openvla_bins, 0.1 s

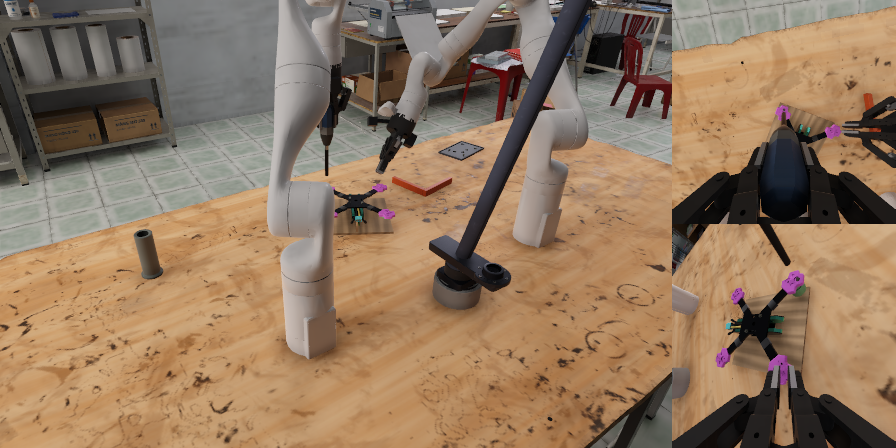R 134 -168 1384, -42 90 -5, -17 -2 98, 8. L -25 -277 1279, -1 86 52, 92 -20 34, 34. Camera 1433, 0 -86 -52

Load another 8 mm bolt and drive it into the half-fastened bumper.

135 124 135 122 149 125 27 128 128 128 128 128 128 72
